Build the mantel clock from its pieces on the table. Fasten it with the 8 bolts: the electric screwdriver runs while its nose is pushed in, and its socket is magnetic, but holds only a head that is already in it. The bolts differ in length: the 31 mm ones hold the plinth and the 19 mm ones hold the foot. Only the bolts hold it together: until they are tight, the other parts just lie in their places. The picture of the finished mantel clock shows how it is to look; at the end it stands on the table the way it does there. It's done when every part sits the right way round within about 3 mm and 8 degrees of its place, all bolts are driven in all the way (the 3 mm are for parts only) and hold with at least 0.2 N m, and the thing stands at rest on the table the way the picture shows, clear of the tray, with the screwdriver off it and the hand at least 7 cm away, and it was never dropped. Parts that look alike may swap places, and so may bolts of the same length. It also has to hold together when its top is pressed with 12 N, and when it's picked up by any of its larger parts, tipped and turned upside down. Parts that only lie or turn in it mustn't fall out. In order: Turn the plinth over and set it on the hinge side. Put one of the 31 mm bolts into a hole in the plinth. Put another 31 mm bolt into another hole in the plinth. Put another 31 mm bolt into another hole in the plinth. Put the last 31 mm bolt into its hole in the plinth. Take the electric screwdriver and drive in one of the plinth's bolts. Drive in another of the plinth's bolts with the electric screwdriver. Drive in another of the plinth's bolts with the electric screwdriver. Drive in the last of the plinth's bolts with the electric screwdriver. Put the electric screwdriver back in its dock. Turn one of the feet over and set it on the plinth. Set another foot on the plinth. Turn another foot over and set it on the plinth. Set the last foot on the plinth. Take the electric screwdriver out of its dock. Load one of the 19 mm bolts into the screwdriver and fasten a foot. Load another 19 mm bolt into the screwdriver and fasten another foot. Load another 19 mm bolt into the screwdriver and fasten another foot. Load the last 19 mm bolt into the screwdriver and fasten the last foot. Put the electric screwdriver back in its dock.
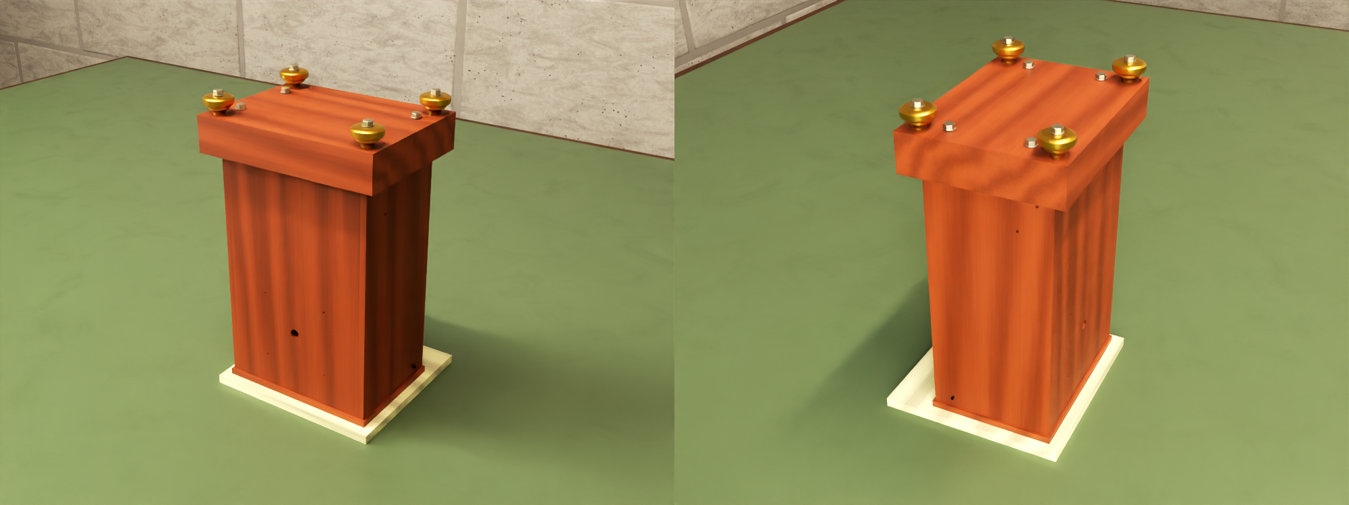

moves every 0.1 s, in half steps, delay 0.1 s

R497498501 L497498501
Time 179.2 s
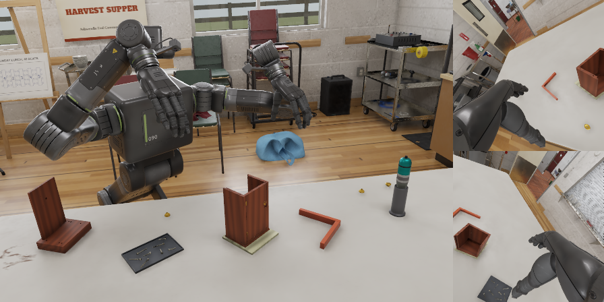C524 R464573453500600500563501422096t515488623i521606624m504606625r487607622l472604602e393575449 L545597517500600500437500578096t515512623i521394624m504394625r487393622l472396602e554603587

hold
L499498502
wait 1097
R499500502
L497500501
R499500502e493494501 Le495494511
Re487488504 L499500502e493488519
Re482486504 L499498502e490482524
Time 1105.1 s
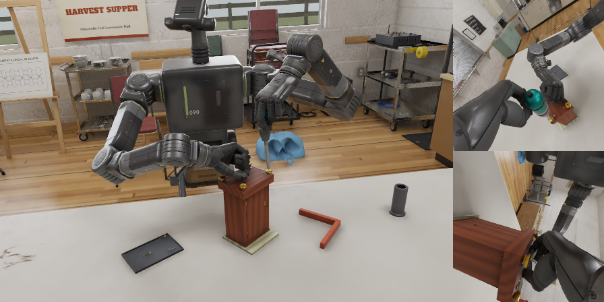C524 R511619466583550474530500595000t518537606i519557608m506544574r490540566l478539559e408618495 L525584470496600497579505561000t517451619i523444624m506448622r490457556l478458551e591587524

Rt503500500 Lt498525505i501489501m500487503r500502509l501502505
Rt501500500i500498499r500500499 Lt499523504i501488501m500487502l500501504
Rt500501500i500497499m500500497r500500497l501500498 Lt500516501
Lt500505500r500500502l500500502
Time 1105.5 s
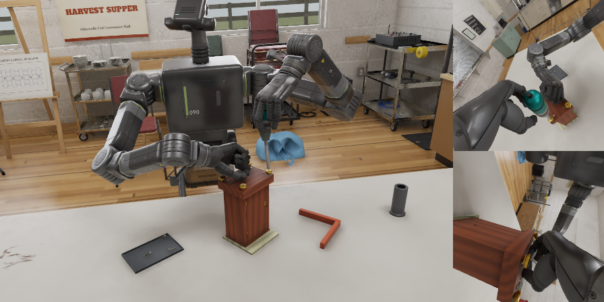C524 R511619466583550474530500595000t518537605i519557608m506544574r490540565l479539559e408618495 L525584470496600497579505561031t515477625i524431625m506431625r490460565l478460556e591587524

Rm500500497r500500497l501500497 Lt501500500
Rm500500497r500500497 Lt500498500l500500502
Rt500501500m500500497l500500498 Lt500498500l500500501
Rm500500497r500501498l500501498 Lt500501500i500497500m500497500
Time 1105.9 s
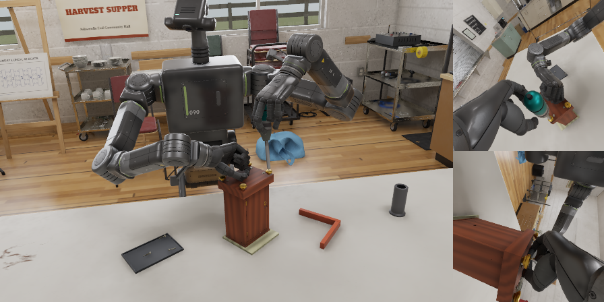C524 R512619467583550474530500595000t518538605i519556607m507544570r490540562l479539556e408618495 L525584470496600497579505561033t515478624i524430625m506430625r490460566l478460558e591587524

Lt500502500l501501501
Rr500501499
hold
Lt500505500i500495500m500495500
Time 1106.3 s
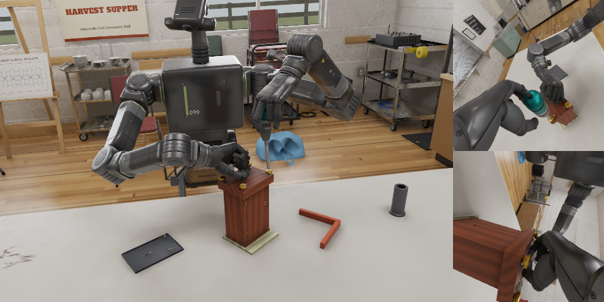C524 R512619467583550474530500595000t518539605i519556607m507544568r490541560l479540554e408618495 L525584470496600497579505561037t515479624i524427625m506427625r490460566l479461559e591587524

Ri500499500m500500501l500500501 Lt500507500i500493500m500494500
Rt500500501r500500501 Lt500506500
hold
Rm500500501r500500501 Lm500499500
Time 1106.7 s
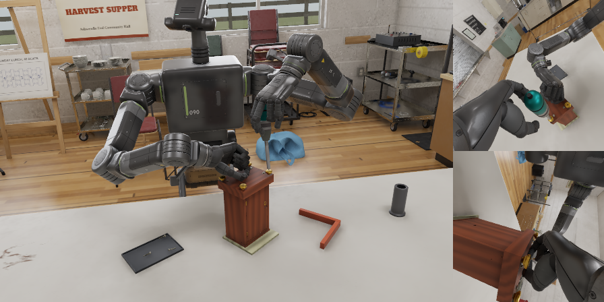C524 R512619467583550474530500595000t517539605i519556607m507544568r490541561l479540555e408618495 L525584470496600497579505561049t515485624i524421625m506421625r490460566l479461559e591587524

Rt500499500r500500501l500499501
Rm500500502
Rr500500502l500499502
Ri500499500m500500502
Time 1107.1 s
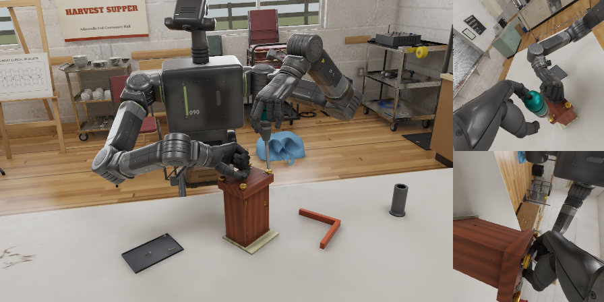C524 R512619467583550474530500595000t517538605i519556607m507544570r490541562l478539556e408618495 L525584470496600497579505561050t515486624i524420625m506421625r490460566l479461559e591587524

hold
hold
hold
Rr500500499l501500499
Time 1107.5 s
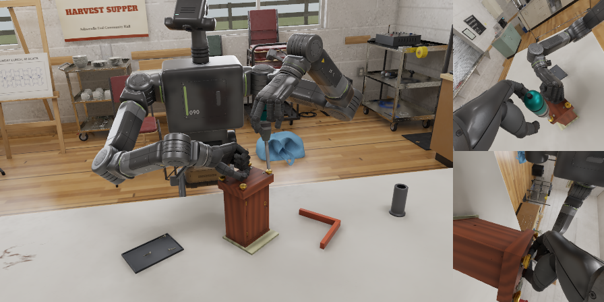C524 R512619466583550474530500595000t517538605i519556607m507544571r490541563l478539557e408618495 L525584470496600497579505561050t515486624i524420625m506421625r490460566l479461559e591587524

Rm500500499
hold
hold
Rl500501500
hold
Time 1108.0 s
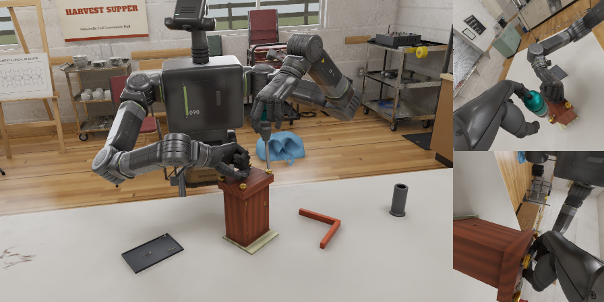C524 R512619466583550474530500595000t517538605i519556607m507544570r490541562l479539556e408618495 L525584470496600497579505561050t515486624i524420625m506421625r490460566l479461559e591587524

hold
Rr500500499
hold
hold
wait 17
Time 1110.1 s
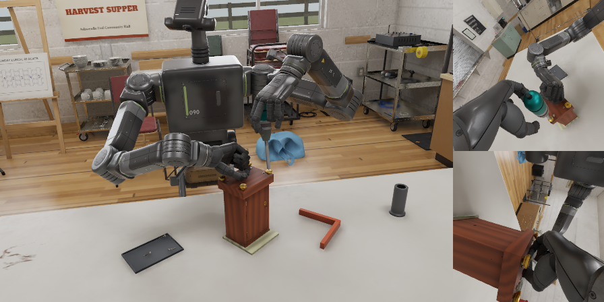C524 R512619466583550474530500595000t517538605i519556607m507544570r490541562l479540556e408618495 L525584470496600497579505561050t515486624i524420625m506421625r490460566l479461559e591587524

hold
Rm500500499
hold
hold
Rl500500499
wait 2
L496498503498500499500
L496498507495500497500
Rt500501500 L495500513490500497500
L494500517488500496500
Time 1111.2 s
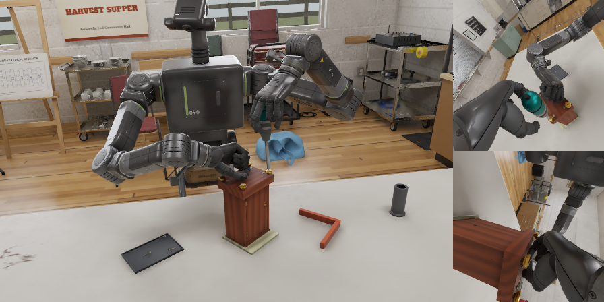C524 R511619466583550474530500595000t517538605i519556607m507544569r490541562l479540556e408618495 L525584471497600495579505561050t515486624i524420625m506421625r490460566l479461559e591587524

L495500518488500496500
L496498516488500496500
L494498515488500496500
Rt500499500l500500501 L494498517487500495500
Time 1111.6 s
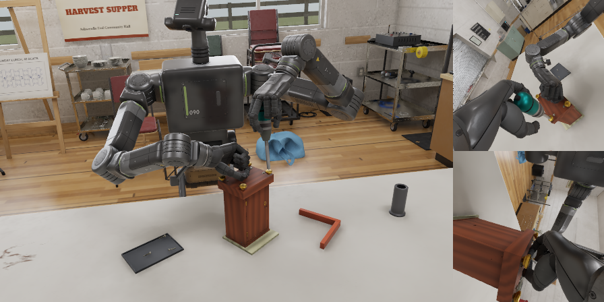C524 R512619466583550474530500595000t517539605i519556607m507544569r490541562l479540556e408618495 L524585474500599486579509560050t515486624i524420625m506421625r490460566l479461559e593588527

Rm500500501r500500501 L494500515486500497500
L494500515487500498500
Rt500499501i500501501m499500502r500500502l500500502 L494500515490500497500
Rm499500502r500500502 L496498512495500497500
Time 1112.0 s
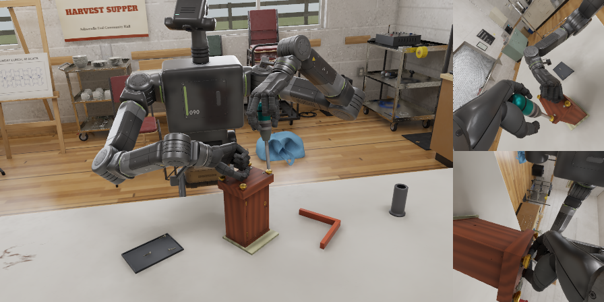C524 R512619466583550474530500595000t517538605i519556607m507543570r490541562l478540557e408618495 L524585476502597476580513559050t515486624i524420625m506421625r490460566l479461559e595588530

Rm500500502r500500502 L499498497502500501500
Rm500500502r500500502l500500501
Rm500500502
Rm500500502l501499501
